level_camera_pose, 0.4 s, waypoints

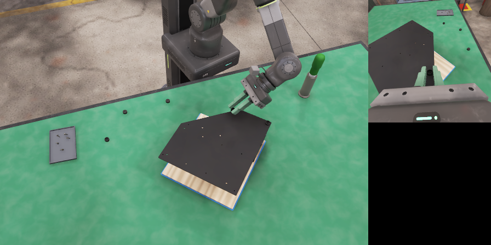R 169 898 699, -71 66 -25, -34 -1 94, 16. Camera 1057, 0 81 58, 100 0 0
R542724425429566475466499594016

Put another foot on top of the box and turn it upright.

R543726425416545470466500594011
